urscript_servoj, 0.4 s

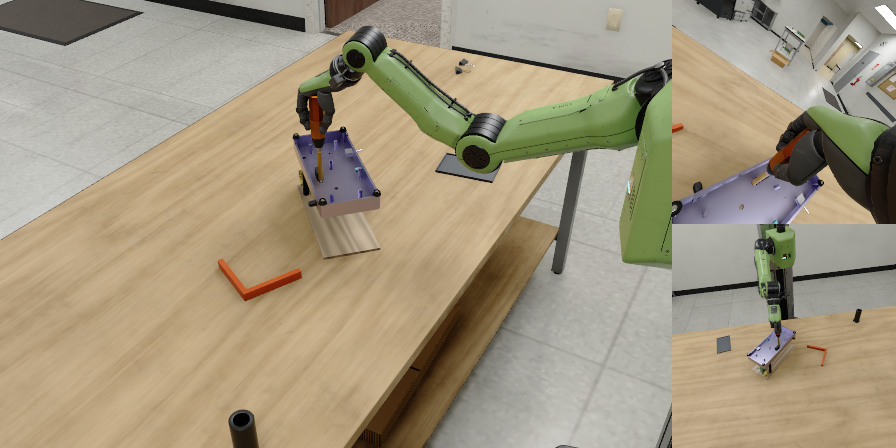R joints 56 15 73 -90 13, 709 -321 257, 6 -2 -100, 92 -39 7, 20, tips 14 30 124, 23 63 125, 5 67 125, -10 43 56. Torso joints 663. Base. Camera 294 922 937, 24 -78 -58, -96 -27 -4
servoj([0.9799, 0.2691, 1.2663, -1.5633, 0.2348])
rq_move(202)
set_thumb([0.014, 0.030, 0.124])
set_index([0.023, 0.063, 0.125])
set_middle([0.005, 0.067, 0.125])
set_ring([-0.010, 0.043, 0.056])
set_torso([0.663])
set_base([0.000, 0.000, 0.0000])

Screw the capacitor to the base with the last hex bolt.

servoj([0.9735, 0.2708, 1.2665, -1.5575, 0.2349])
rq_move(244)
set_thumb([0.015, 0.058, 0.113])
set_index([0.022, 0.052, 0.122])
set_middle([0.005, 0.049, 0.117])
set_ring([-0.010, 0.042, 0.056])
